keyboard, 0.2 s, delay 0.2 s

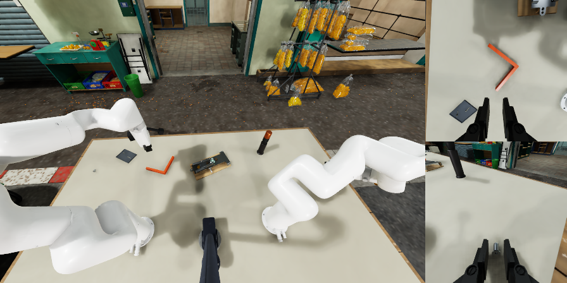R 730 775 464, -62 51 60, 70 0 72, 24. L -353 604 486, 0 100 0, 36 0 -93, 21. Camera 805, 0 76 65, 100 0 0

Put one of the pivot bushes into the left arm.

R> f1
